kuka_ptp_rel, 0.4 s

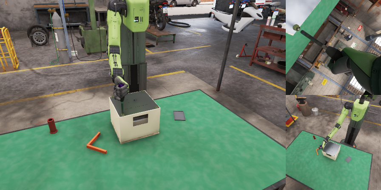R joints 33 9 55 -2 -83, 772 -302 354, 74 -67 -6, 67 74 -4, 0, tips 35 64 102, 20 38 67, 6 37 66, -10 35 61. Torso joints 907. Base. Camera 1622 -400 846, -83 24 -49, 28 96 1

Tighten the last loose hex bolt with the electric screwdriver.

PTP_REL {A1 -0.17, A2 -0.09, A3 -1.13, A4 1.30, A5 -0.05}
